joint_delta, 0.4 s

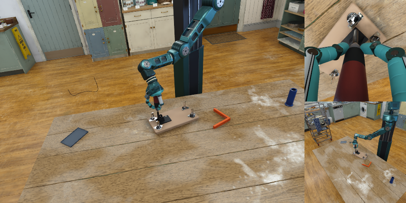R joints 95 44 49 42 -92 93, 112 -532 162, 4 0 -100, -99 10 -4, 23, tips 0 -21 152, 16 9 151, -18 10 152. Torso joints 755. Base. Camera 897 -1123 870, -67 48 -56, 64 76 -11

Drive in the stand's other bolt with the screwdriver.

R498503493499503499485t500521489i475486483m527484482 B500500500
